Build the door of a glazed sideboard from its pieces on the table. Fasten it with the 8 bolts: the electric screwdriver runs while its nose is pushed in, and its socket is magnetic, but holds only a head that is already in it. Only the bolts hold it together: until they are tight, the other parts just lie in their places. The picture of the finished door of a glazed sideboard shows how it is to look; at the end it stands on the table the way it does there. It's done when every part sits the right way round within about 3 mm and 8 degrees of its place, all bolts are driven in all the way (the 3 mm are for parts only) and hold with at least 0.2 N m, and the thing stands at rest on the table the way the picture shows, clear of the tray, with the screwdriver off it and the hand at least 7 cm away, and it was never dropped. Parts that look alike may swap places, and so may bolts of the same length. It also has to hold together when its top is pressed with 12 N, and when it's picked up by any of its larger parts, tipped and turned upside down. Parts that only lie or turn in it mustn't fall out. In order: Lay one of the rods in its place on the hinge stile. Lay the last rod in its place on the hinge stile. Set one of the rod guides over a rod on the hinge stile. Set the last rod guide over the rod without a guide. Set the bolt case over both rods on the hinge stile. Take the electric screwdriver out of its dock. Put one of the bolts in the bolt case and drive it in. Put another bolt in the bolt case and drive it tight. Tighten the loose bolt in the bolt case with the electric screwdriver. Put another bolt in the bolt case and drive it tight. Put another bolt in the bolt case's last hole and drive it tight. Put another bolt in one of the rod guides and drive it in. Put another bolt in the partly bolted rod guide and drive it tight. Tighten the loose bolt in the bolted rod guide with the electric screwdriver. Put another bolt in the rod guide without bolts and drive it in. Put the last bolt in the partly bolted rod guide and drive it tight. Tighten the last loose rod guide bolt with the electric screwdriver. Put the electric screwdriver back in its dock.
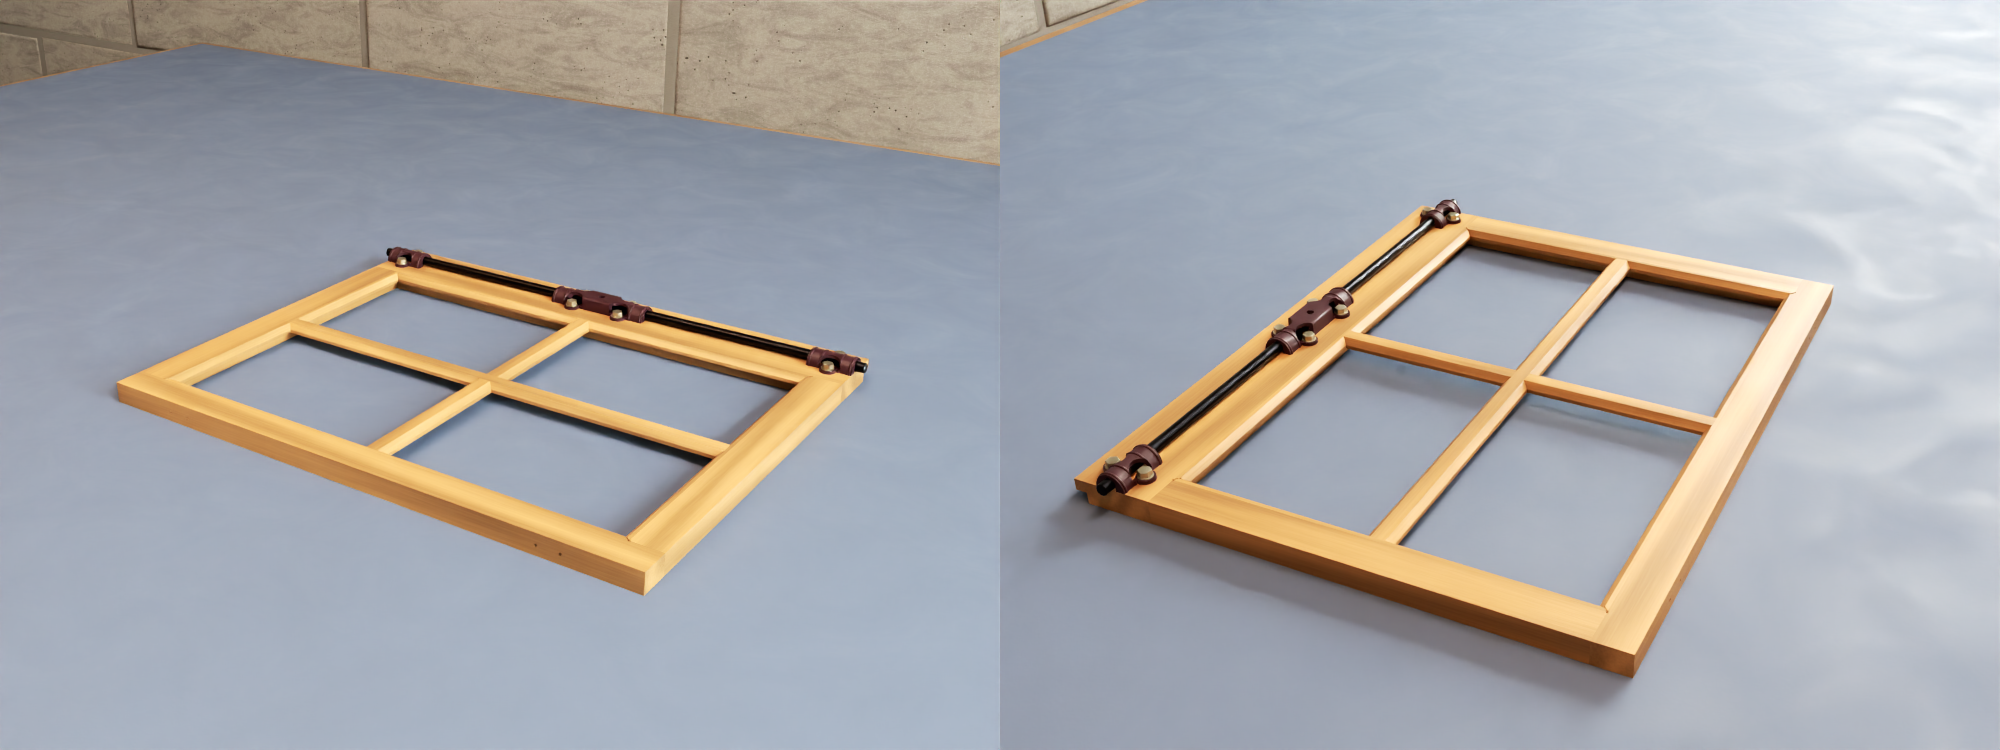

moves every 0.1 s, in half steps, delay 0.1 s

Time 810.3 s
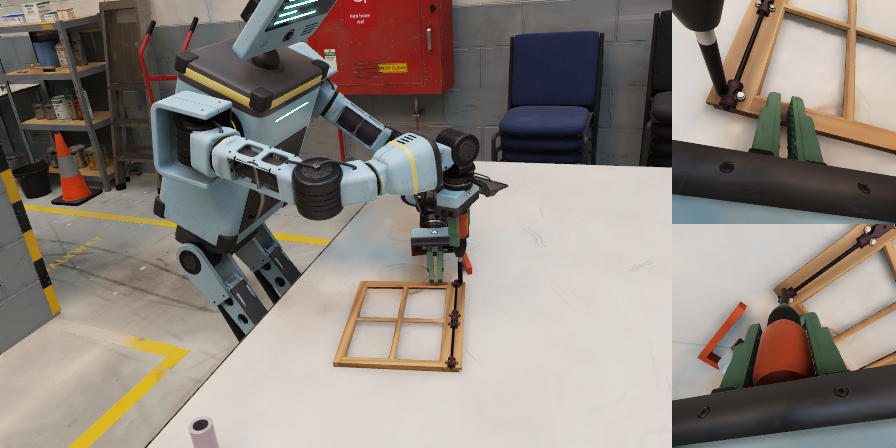C525 R550657553500600500442500419038e478607525 L536684556489556418401500514008e526643676

hold
L500506500
L502510501502500501500
L501512504
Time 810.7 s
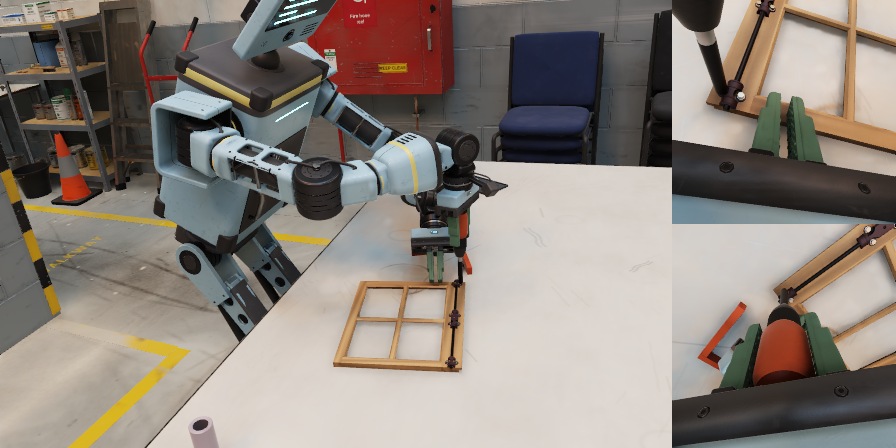C525 R550657553500600500442500419038e478607525 L536684555488556418401500514008e526643675

hold
hold
hold
hold
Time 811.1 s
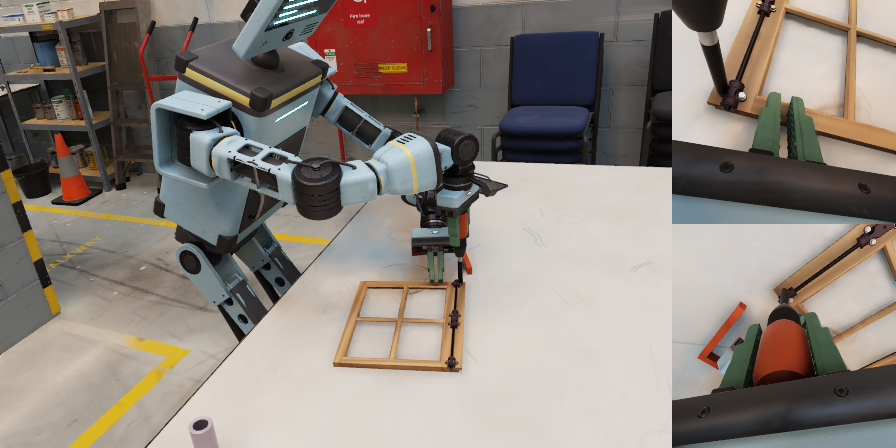C525 R550657553500600500442500419038e478607525 L536684555488556418401500514008e526643675

hold
hold
hold
hold
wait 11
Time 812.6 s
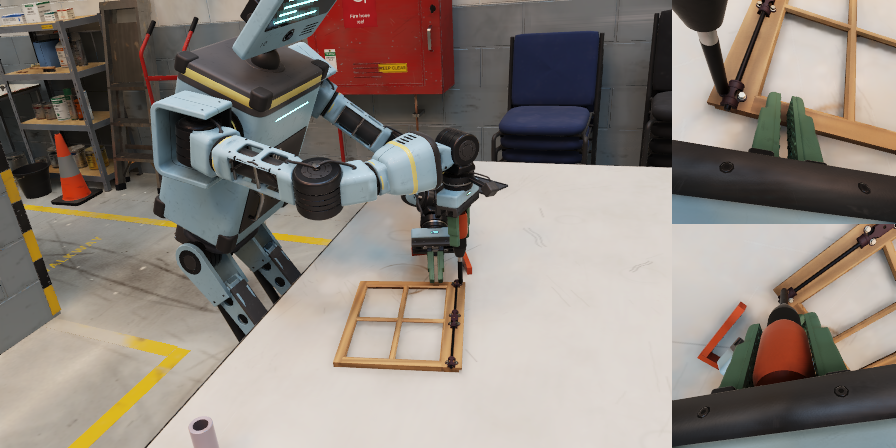C525 R550657553500600500442500419038e478607525 L536684555488556418401500514008e526643675

hold
hold
hold
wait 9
R500502500
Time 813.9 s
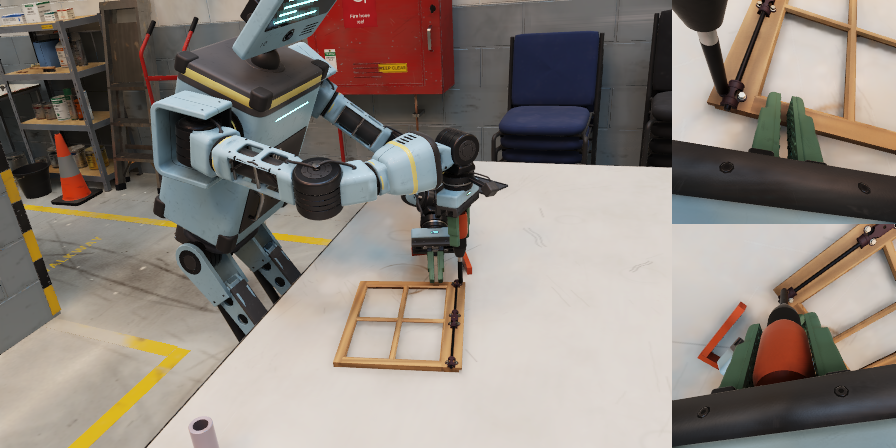C525 R550657553500600500442500419038e478607525 L536684555488556418401500514008e526643675

R500506500
R502510499
R502512499
L501512502
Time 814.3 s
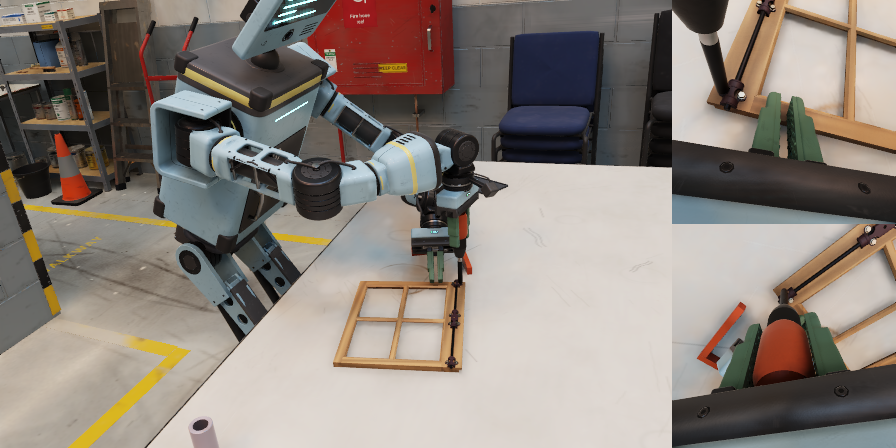C525 R550658553500600500442499419038e478607525 L536684556488556418401500514008e526643675

hold
hold
hold
hold
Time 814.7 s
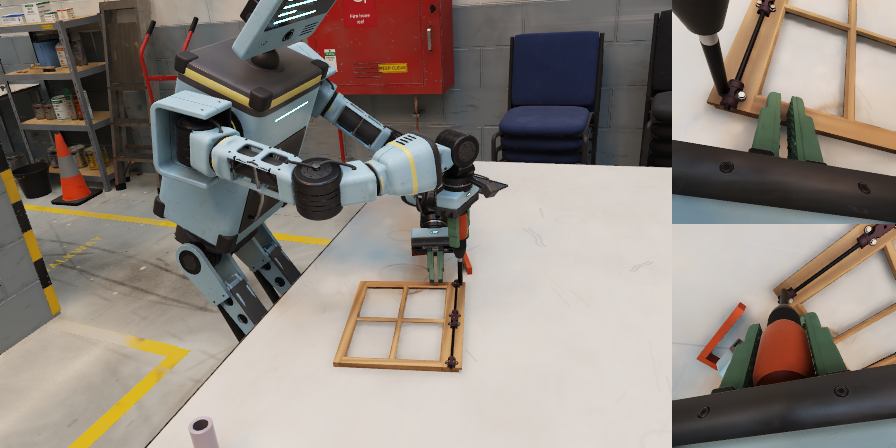C525 R550658553500600499442499419038e478607525 L536684556488556418401500514008e526643675

hold
R502510499
hold
hold
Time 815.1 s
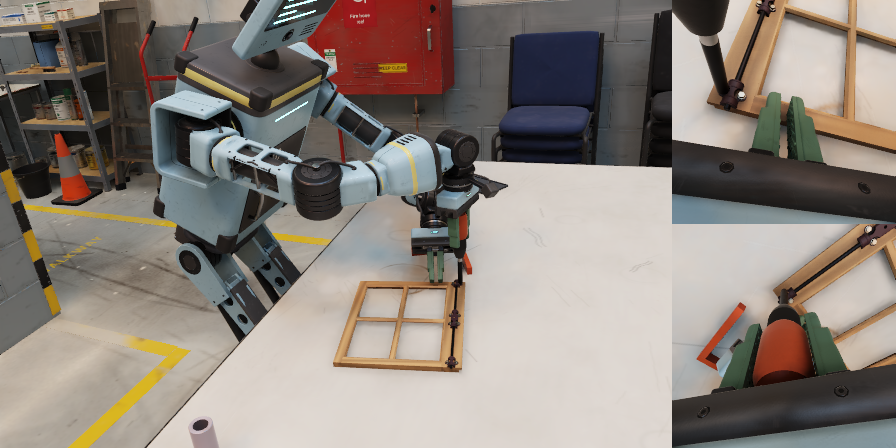C525 R550658553500600500442499419038e478607525 L536684556488556418401500514008e526643675

hold
hold
hold
hold
